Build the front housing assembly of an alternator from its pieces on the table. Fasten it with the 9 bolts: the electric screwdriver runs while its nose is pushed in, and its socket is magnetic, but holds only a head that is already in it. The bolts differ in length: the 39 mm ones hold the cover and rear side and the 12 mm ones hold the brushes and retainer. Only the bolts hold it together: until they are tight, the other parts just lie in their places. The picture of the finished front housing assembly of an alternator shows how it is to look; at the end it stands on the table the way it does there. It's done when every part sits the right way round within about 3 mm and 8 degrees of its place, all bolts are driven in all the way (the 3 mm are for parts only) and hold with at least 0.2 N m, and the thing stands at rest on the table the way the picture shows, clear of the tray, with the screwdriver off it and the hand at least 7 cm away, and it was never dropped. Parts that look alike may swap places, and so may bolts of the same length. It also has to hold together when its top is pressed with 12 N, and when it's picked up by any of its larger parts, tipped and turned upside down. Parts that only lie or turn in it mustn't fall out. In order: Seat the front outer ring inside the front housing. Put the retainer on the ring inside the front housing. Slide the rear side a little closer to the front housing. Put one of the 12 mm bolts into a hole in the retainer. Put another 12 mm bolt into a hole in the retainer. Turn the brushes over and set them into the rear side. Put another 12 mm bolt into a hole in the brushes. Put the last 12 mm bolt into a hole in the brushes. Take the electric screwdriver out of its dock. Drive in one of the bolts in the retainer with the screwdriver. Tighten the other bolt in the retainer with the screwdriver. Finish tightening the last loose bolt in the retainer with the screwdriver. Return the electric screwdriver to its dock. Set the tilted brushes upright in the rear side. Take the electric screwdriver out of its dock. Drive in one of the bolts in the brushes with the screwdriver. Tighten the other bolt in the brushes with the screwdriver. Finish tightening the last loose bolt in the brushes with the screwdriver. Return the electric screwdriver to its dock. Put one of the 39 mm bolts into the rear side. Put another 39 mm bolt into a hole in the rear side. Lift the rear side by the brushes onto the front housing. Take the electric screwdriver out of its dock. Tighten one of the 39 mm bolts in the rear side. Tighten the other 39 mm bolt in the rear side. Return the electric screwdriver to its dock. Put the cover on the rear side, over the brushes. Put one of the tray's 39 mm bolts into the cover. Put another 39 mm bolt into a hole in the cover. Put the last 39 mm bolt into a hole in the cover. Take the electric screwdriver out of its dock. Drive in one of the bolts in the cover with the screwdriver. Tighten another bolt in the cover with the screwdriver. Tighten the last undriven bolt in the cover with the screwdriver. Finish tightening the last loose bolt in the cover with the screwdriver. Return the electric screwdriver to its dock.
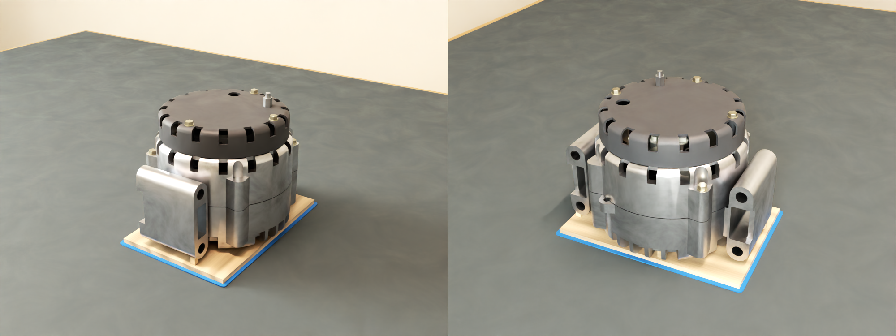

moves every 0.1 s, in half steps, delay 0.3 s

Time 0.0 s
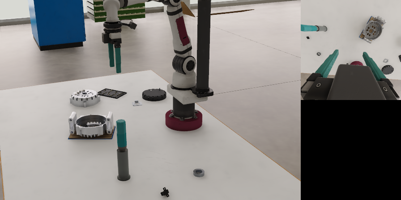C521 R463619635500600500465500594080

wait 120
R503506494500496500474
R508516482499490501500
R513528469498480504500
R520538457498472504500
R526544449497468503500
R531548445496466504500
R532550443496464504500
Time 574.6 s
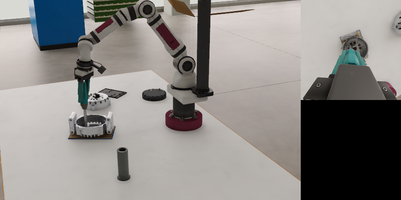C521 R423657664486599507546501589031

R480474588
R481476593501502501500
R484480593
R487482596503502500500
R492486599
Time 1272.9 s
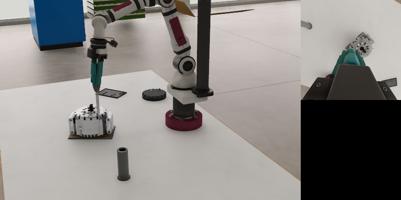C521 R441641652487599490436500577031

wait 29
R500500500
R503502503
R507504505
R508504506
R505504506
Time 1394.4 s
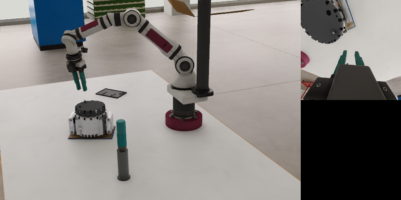C521 R417662701513597521414501551026

R494536600525498488500
R498534599525496488500
R501532596525496488500
R505530598525496488500
R508530601526498490500
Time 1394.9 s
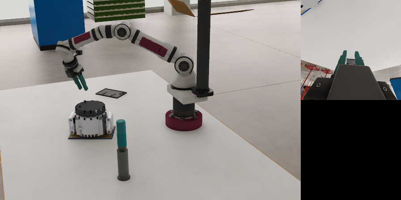C521 R415671728524588541413501550026

R512530600525498488500
R517528598525496488500
R521530600525496488500
R524532597523496490500
R528532593523496490500
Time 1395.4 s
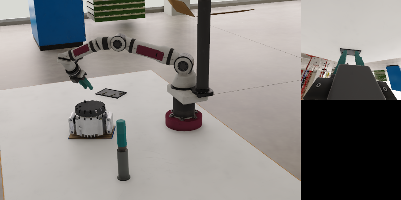C521 R419679755533574559413501548026

R531530593523496490500
R531526585522496491500
R529524571517496492500
R522520553513498494500
R514514536510498496500
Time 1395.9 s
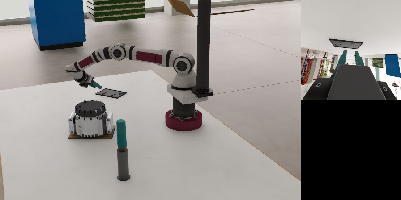C521 R427687780538557572412500547026

R506508519
hold
hold
hold
hold
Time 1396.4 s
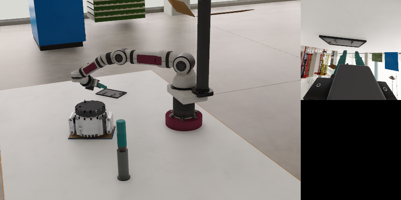C521 R431691789539551577411500546026

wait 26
R500506500501500499487
R500522500
R499532499
R499530499
R500524500
R500520500
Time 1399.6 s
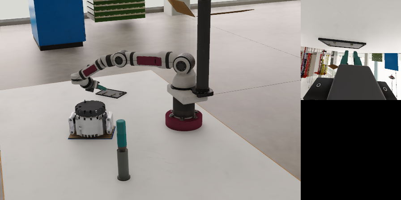C521 R430696789540550577411500546013

R499516501
hold
hold
R500502500500500500487
hold
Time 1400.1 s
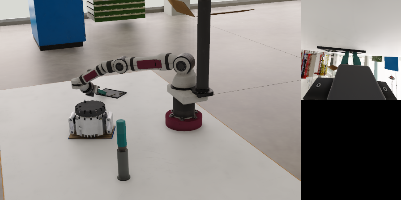C521 R430699789540550577411500546013

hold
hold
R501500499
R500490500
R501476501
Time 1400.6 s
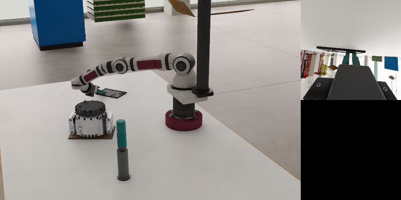C521 R430699789540550577411500546008

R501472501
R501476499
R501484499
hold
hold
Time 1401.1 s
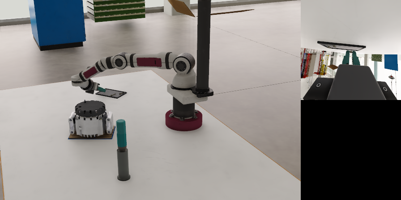C521 R430694789539550577411500545008

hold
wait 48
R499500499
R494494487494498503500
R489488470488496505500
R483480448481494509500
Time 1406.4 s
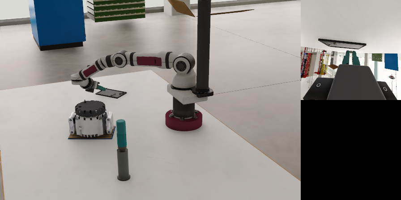C521 R431693789540550577411500546008

R476472430474492513500
R474468415468490513500
R476466408465490513500
R479464406465490513500
R483464407464490511500
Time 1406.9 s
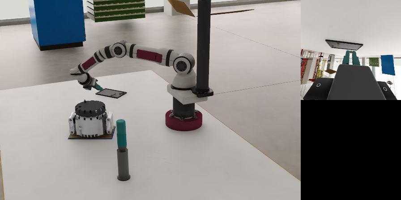C521 R426688776530564571408499540008

R487464409464490511500
R490464409464490511500
R492464408464490508500
R493464409463488507500
R498464412463488507500
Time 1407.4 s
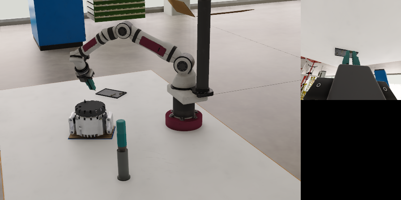C521 R421679751514586550405499530008

R503462414463490507500
R506462411463490507500
R508464411463488507500
R511464414462488505500
R514462417463488504500
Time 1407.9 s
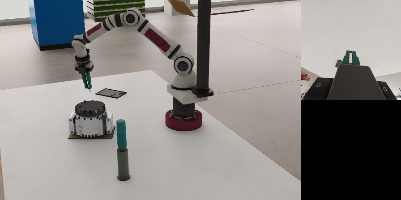C521 R420669726503598521402499520008

R519462417462488502500
R524466419462488502500
R524474422463488501500
R523480425463488501500
R523486430465488500500
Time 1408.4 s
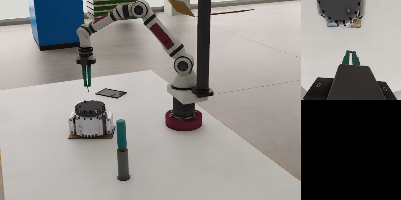C521 R424659703497599488400499510008

R523494439469490501500
R517510460479494500500
R508522479489496499500
R503518492494498500500
hold
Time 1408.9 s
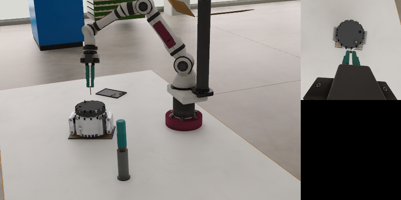C521 R430655685498592460400498500008

hold
hold
hold
hold
hold
hold
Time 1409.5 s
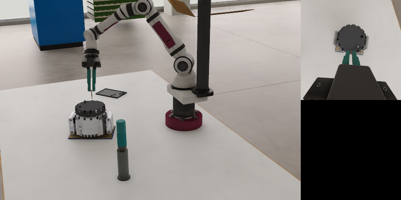C521 R430658683499590456400498499008

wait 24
R500502500
R501504499
R501506499
R501506499
R501506499
hold
R500504500
hold
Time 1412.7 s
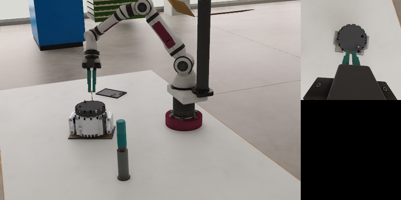C521 R431660683499590456400498499008

R500504500
hold
R499504499
R499506499
R500508500
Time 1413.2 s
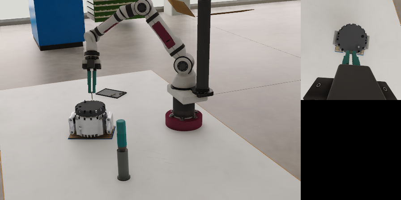C521 R431661683499590456400498499008

R501508501
R501508501
R500508500
R500508500
R500510500
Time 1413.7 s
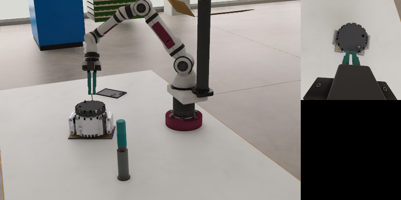C521 R431663683499590456400498499008

R501510499
R501510499
R500510500
R500510500
R500508500
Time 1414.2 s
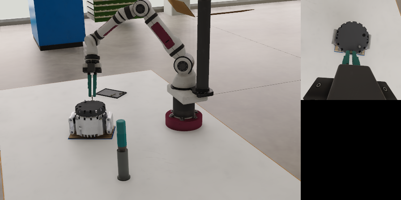C521 R431665683499590456400498499008

R500508500
hold
hold
hold
hold
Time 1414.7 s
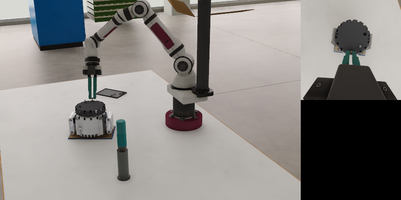C521 R431667683499590456400498499008

hold
hold
R500500500500500500515
R500500500500500500505
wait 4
R500494500
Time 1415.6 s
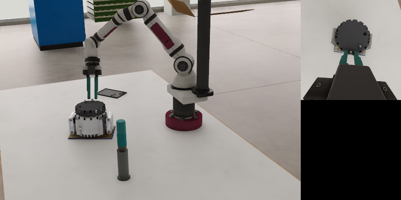C521 R431667683499590456400498499013

R500482500
R500474500
R500472500
R500478500
R500488500
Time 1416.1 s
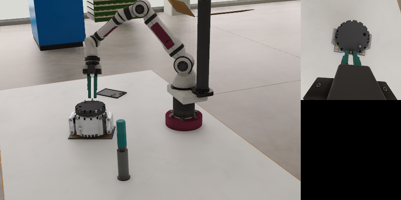C521 R431665683499590457400498499013

hold
hold
hold
hold
hold
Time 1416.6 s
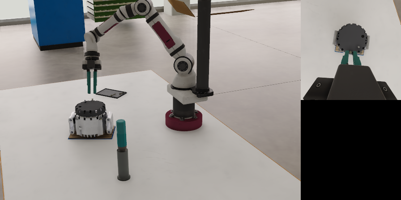C521 R431661683499590457400498499013

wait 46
R499500501500502500513
R497500508501510499500
R494498517503520500500
R489496524504528502500
R487494528504532502500
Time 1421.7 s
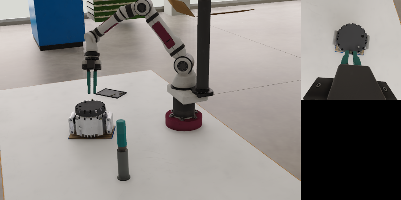C521 R430661684498590457400499502025

R489496532504536502500
R490498536506538500500
R490498536506536500500
R491500538506536500500
R493504536506538500500
